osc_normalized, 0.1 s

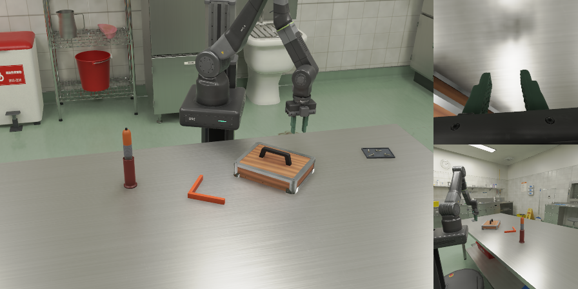R 251 376 94, -1 0 -100, -38 93 0, 36. Base. Camera 2137 302 1005, -88 -12 -47, -14 99 1

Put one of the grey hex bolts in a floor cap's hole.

[0.000, 0.000, 0.000, 0.000, 0.000, 0.000, 0.35, -0.061, 0.151, -0.002]
